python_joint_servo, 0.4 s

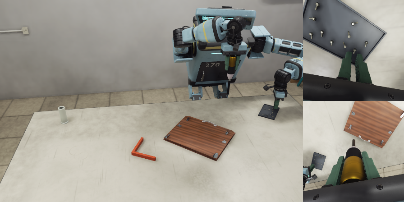R joints 150 14 -89 63 113 -109 54, 554 -93 402, 1 0 -100, -3 -100 0, 35. L joints 109 69 -98 132 -105 79 -45, 371 296 26, 0 0 -100, -95 32 0, 10. Torso joints 361. Base. Camera 1791 -573 995, -85 6 -52, 8 100 -3
right.servo_j([2.621, 0.245, -1.562, 1.097, 1.964, -1.910, 0.949])
right.gripper.move(0.035)
left.servo_j([1.910, 1.212, -1.713, 2.302, -1.841, 1.381, -0.781])
left.gripper.move(0.010)
torso.move(0.361)
base.move(0.000, 0.000, 0.000)

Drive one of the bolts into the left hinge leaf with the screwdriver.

right.servo_j([2.622, 0.245, -1.561, 1.096, 1.965, -1.912, 0.949])
right.gripper.move(0.025)
left.servo_j([1.883, 1.208, -1.724, 2.289, -1.874, 1.356, -0.783])
